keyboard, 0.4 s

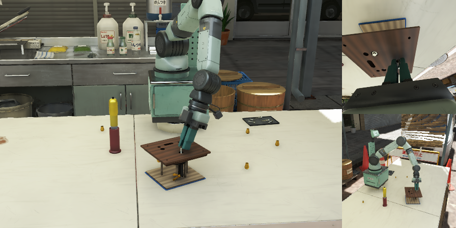R 50 578 1330, -32 92 -24, 59 0 -81, 11. Camera 707, 0 33 94, 100 -1 0

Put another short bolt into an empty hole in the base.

> f5 x11
